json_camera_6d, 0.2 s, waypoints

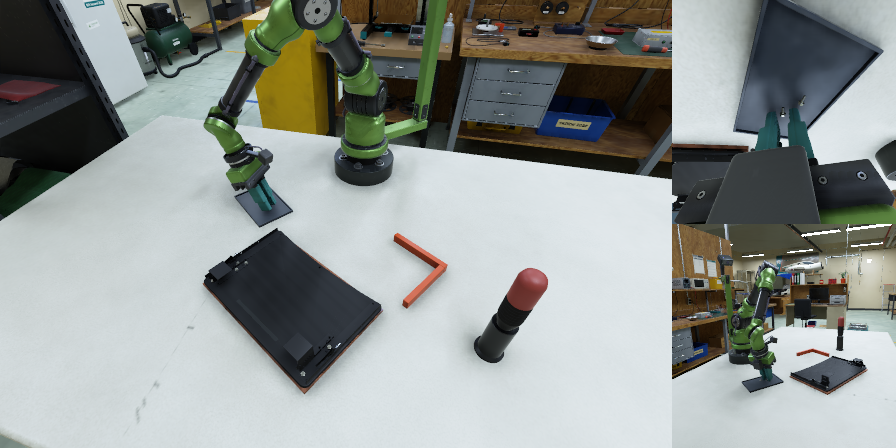R -175 -53 821, 34 76 55, 36 -65 67, 14. Camera 542, -2 -73 -69
{"arm": {"position": [-0.175, -0.053, 0.821], "rotation": [-0.867, 0.029, 0.498, 0.362, -0.650, 0.668], "gripper": 0.014}}

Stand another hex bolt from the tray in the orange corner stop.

{"arm": {"position": [-0.175, -0.060, 0.815], "rotation": [-0.868, -0.036, 0.495, 0.399, -0.643, 0.654], "gripper": 0.018}}
